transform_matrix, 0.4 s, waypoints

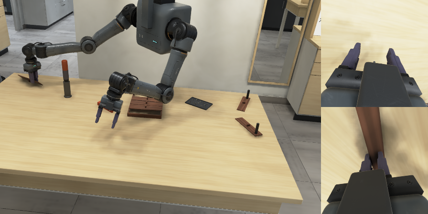R 613 -525 33, 0 0 -100, -94 -35 0, 19. L 579 319 127, 35 0 -93, 66 -71 25, 68. Base. Camera 1196 1394 893, -58 -66 -48, -77 64 6
right matrix: 0.348 -0.938 -0.004 0.613 -0.938 -0.348 -0.002 -0.525 0.000 0.005 -1.000 0.033; gripper: 0.019
left matrix: 0.662 0.660 0.355 0.579 0.706 -0.708 0.000 0.319 0.252 0.250 -0.935 0.127; gripper: 0.068
base: 0.000 0.000 0.000

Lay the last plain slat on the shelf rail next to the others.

right matrix: 0.345 -0.939 0.001 0.603 -0.939 -0.345 0.004 -0.529 -0.004 -0.002 -1.000 0.038; gripper: 0.015
left matrix: 0.662 0.660 0.355 0.579 0.706 -0.708 0.000 0.319 0.251 0.250 -0.935 0.127
